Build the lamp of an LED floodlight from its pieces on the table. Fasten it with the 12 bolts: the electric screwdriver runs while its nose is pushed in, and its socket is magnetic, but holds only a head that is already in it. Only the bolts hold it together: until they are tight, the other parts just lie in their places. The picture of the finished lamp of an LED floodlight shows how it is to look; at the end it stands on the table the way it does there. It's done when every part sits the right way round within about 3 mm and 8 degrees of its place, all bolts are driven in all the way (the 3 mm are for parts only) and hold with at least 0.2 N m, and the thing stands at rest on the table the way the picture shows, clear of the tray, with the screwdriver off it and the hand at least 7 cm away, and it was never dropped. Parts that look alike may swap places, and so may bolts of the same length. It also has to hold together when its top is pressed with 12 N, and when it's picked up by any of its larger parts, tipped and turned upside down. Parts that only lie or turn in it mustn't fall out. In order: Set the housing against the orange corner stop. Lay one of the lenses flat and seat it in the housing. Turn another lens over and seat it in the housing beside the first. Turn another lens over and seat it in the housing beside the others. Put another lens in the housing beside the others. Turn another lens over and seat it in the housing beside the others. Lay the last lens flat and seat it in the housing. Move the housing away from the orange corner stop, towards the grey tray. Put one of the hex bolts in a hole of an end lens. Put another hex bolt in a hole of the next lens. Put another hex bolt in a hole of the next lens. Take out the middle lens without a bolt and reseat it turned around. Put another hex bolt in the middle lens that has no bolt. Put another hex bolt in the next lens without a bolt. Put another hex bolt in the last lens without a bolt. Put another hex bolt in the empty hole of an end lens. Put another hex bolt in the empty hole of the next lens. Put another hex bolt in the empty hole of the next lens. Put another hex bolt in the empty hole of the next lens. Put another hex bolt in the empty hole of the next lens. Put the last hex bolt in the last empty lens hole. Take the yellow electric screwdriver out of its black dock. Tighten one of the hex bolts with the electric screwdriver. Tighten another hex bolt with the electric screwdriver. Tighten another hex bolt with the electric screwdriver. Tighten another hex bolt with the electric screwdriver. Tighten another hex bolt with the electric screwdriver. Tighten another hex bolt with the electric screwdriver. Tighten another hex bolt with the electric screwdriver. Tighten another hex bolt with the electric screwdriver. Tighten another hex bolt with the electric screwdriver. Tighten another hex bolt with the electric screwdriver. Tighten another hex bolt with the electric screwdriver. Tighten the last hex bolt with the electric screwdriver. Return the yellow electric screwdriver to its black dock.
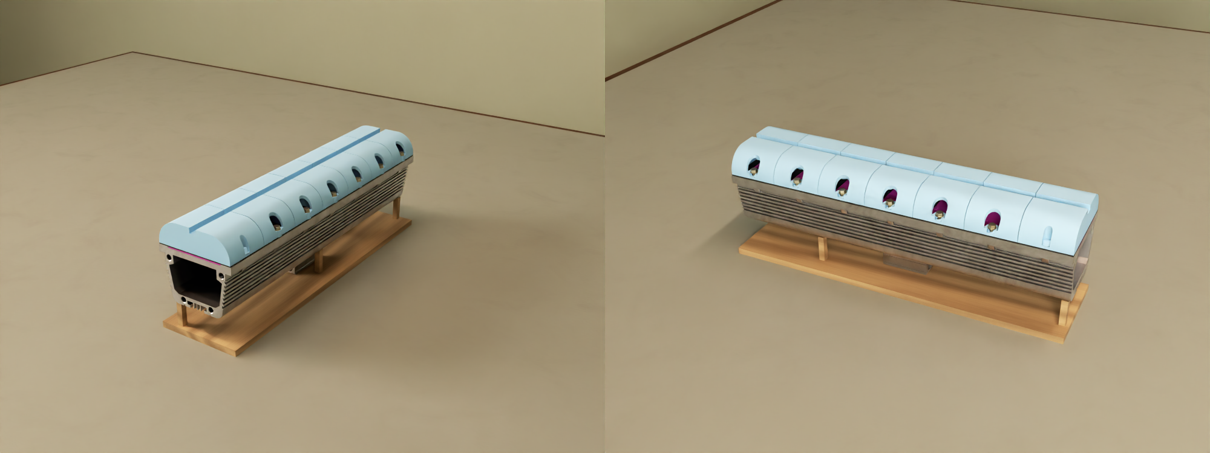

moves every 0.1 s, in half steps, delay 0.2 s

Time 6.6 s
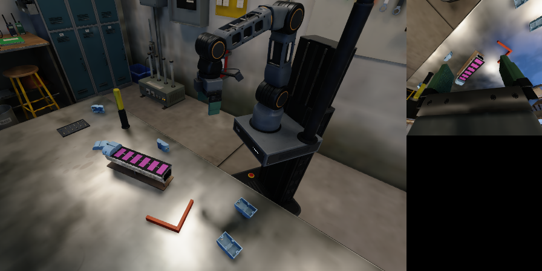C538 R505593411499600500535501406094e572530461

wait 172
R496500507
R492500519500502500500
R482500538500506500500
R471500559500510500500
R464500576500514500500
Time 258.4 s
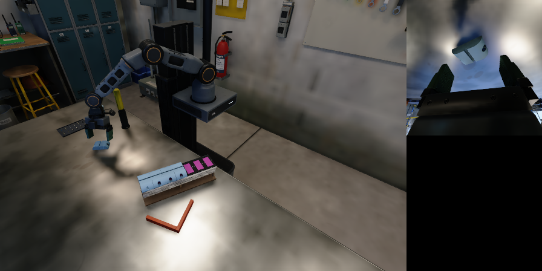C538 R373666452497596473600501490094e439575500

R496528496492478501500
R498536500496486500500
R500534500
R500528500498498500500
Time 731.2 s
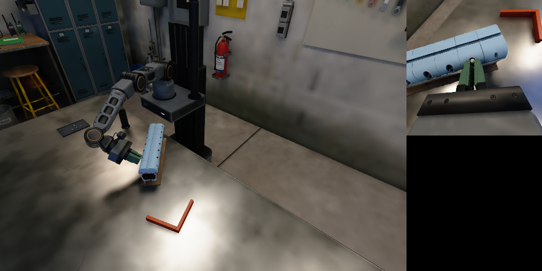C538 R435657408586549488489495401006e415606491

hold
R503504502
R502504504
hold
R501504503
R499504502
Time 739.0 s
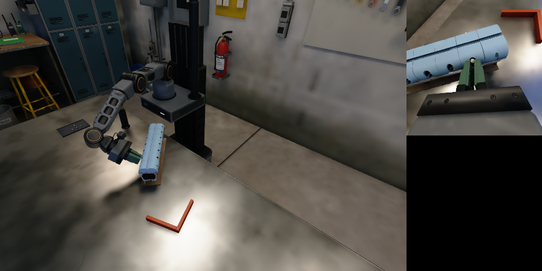C538 R435657408587549489490495401006e415607491

hold
hold
hold
hold
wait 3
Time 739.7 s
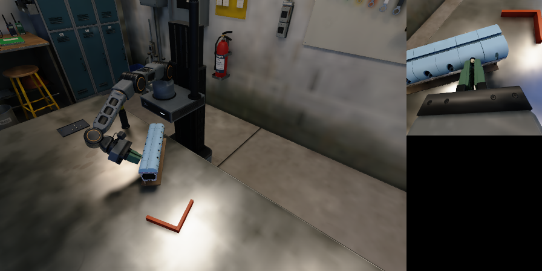C538 R435657408587549489490495401006e415607491

hold
hold
hold
hold
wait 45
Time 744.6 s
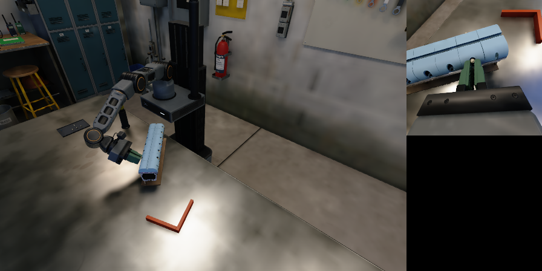C538 R435657408587549489490495401006e415607491

hold
hold
hold
hold
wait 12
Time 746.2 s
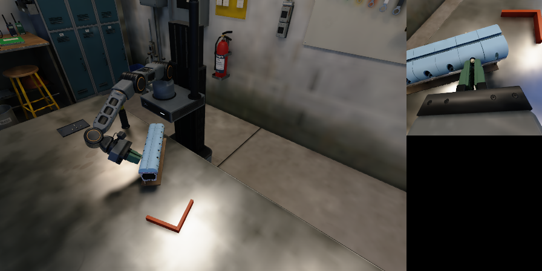C538 R435657408587549489490495401006e415607491

hold
hold
hold
hold
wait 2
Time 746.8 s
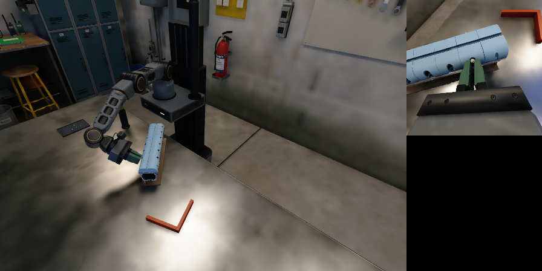C538 R435657408587549489490495401006e415607491

hold
hold
hold
hold
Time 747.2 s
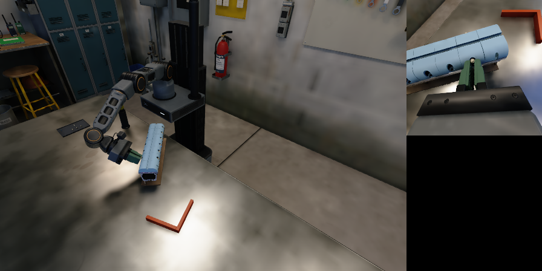C538 R435657408587549489490495401006e415607491

hold
hold
hold
hold
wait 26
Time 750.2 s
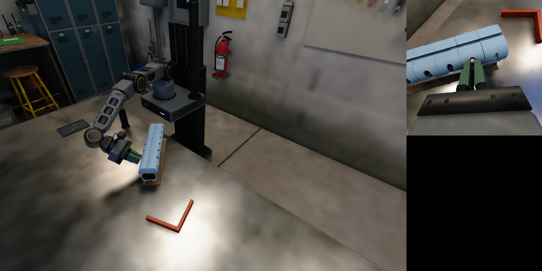C538 R435657408587549489490495401006e415607491

hold
hold
hold
hold
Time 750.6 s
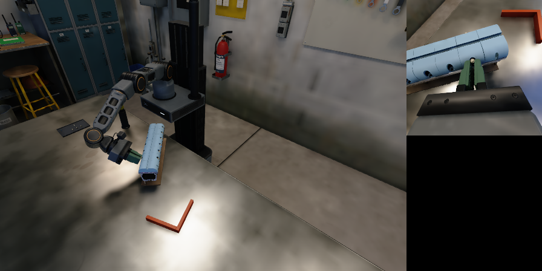C538 R435657408587549489490495401006e415607491

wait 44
R500500500501498496500
R498500499501496491500
R499500497501496488500
R500500500502496487500
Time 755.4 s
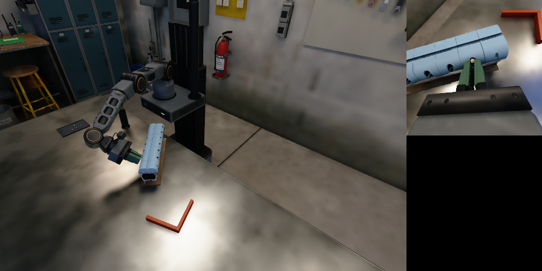C538 R435657408588547490491496400006e414610490

R500500500501496491500
R500500500501498496500
R500502500
R500504500
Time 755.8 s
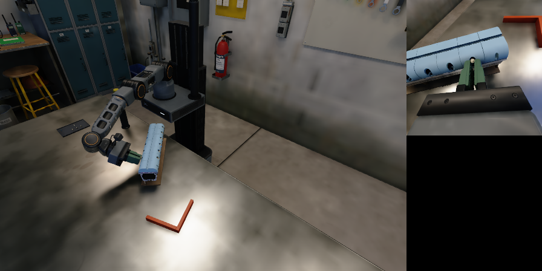C538 R435657408591541493494497400006e414618490

hold
R500504500500500500500
hold
hold
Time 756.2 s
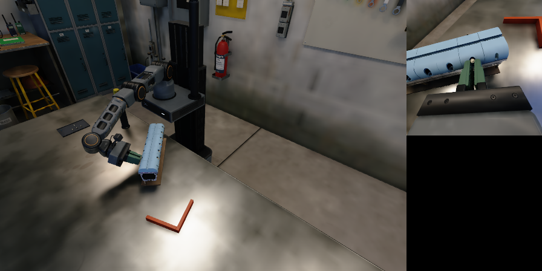C538 R435658408591540493494497400006e414619490

hold
hold
hold
R500502500
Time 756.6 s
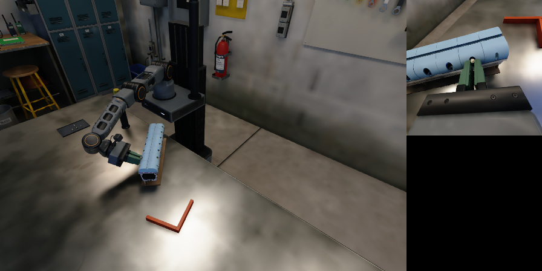C538 R435658408592540493494497400006e414619490

hold
hold
hold
hold
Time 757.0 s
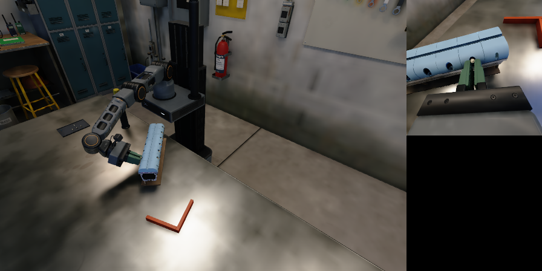C538 R435658408592540493494497400006e414619490

hold
hold
hold
hold
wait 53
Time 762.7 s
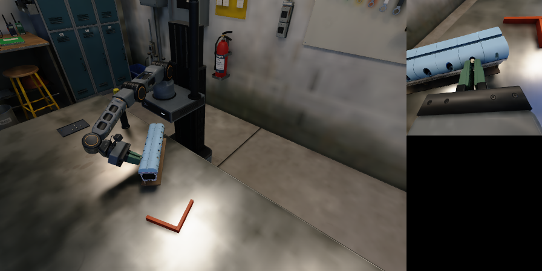C538 R435658408592540493494497400006e414619490

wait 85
R500502500500500500515
R500502500500500500505
hold
hold
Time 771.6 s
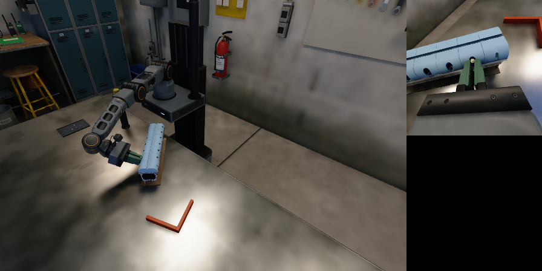C538 R435658408592539494494497400007e414619490

hold
hold
hold
hold
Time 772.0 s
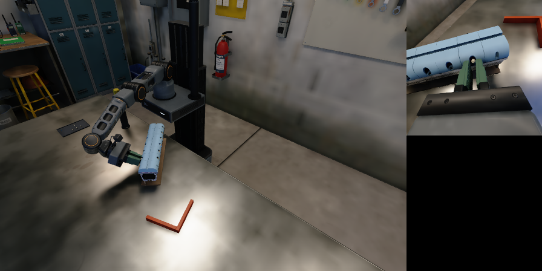C538 R435658408592540494494497400011e414619490

hold
hold
hold
hold
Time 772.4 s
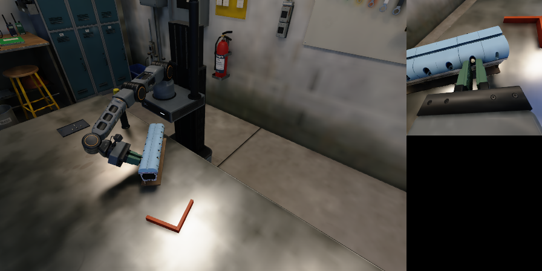C538 R435658408592540494494497400011e414619490

hold
hold
hold
hold
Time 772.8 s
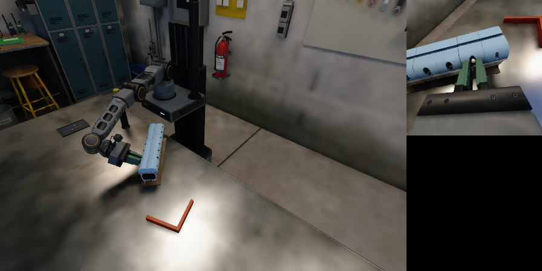C538 R435658408592540494494497400011e414619490

hold
hold
hold
hold
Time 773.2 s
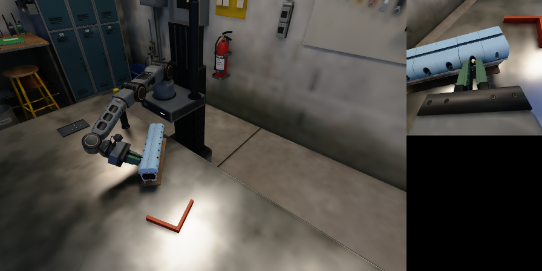C538 R435658408592540494494497400011e414619490

hold
hold
hold
hold
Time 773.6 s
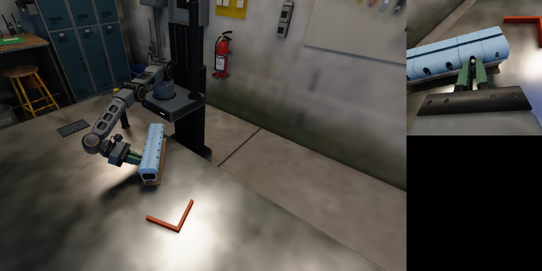C538 R435658408592540494494497400011e414619490

hold
hold
hold
hold
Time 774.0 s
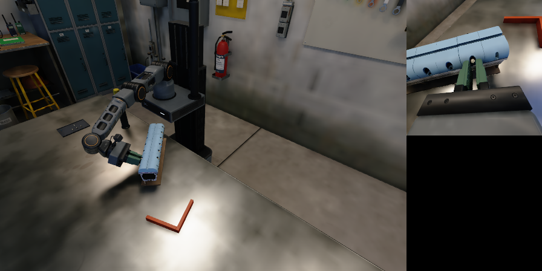C538 R435658408592540494494497400011e414619490

hold
hold
hold
hold
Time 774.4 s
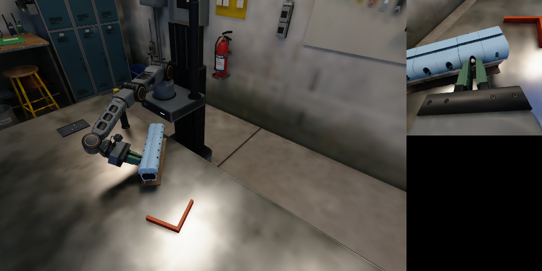C538 R435658408592540494494497400011e414619490

hold
hold
hold
hold
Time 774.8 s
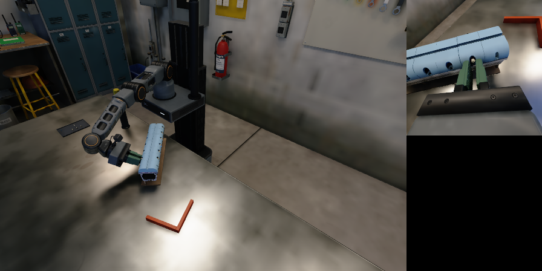C538 R435658408592540494494497400011e414619490

hold
hold
hold
hold
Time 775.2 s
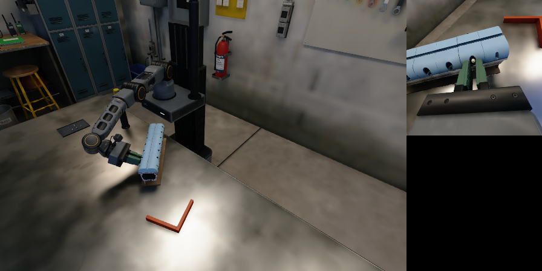C538 R435658408592540494494497400011e414619490

hold
hold
hold
hold
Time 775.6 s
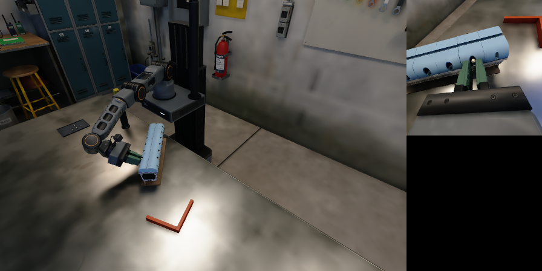C538 R435658408592540494494497400011e414619490

hold
hold
hold
hold
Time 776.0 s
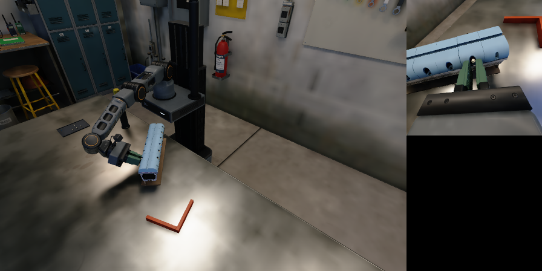C538 R435658408592540494494497400011e414619490

hold
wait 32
R498498499
R493488500
R481480507501502503500
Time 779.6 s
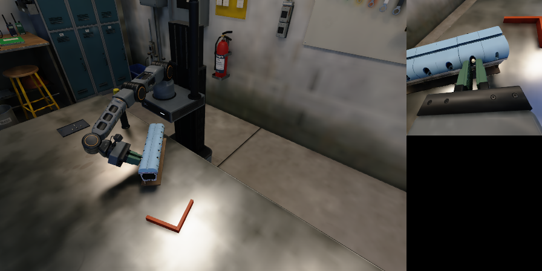C538 R435658408592540494494497400011e414620490

R461480522500502507500
R446484538501504513500
R434486552502506518500
R426490561503506521500
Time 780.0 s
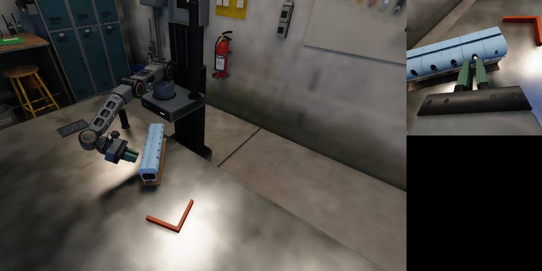C538 R429654411590543492493497400011e410606492

R422494563503506521500
R419498564503506521500
R419500564504506522500
R419504564506506521500
